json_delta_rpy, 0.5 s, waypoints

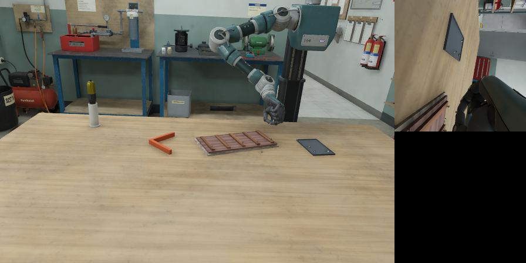R 478 -258 70, 64 -46 -62, 59 81 1, 0, tips 17 40 106, 19 53 108, 6 43 71, -10 41 63, -21 40 58. Base. Camera 1688 -604 527, -92 2 -38, 1 100 4

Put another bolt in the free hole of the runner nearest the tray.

{"arm": {"position": {"x": -18.8, "y": -38.4, "z": -29.6}, "rotation": {"roll": -6.8, "pitch": -8.3, "yaw": 15.7}, "grip": 0.01, "thumb": {"thumb_x": 0.2, "thumb_y": 1.2, "thumb_z": -1.0}, "index": {"index_x": 0.2, "index_y": -1.1, "index_z": -1.1}, "middle": {"middle_x": -0.1, "middle_y": 0.4, "middle_z": -0.3}, "little": {"little_x": 0.2, "little_y": 0.0, "little_z": 0.2}}, "base": {"forward": 0.0, "left": -0.1, "turn_left": 0.0}}
